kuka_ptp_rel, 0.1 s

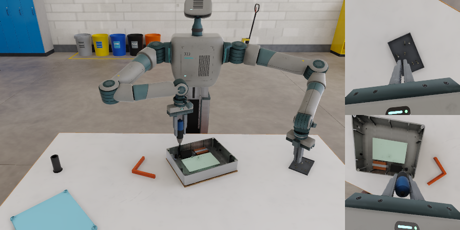R joints 75 32 -88 132 -104 94 76, 419 -98 179, 0 0 -100, 40 -92 0, 37. L joints 75 70 -107 101 73 -71 163, 462 538 39, -12 16 -98, 80 60 0, 8. Torso joints 770. Base. Camera 1604 -110 896, -89 -2 -46, -2 100 -1

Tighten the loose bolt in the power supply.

R: PTP_REL {A1 -0.23, A2 0.03, A3 -0.16, A4 -0.10, A5 -0.34, A6 -0.11, A7 -0.11}
R: GRIP(0.0)
L: GRIP(9.0)
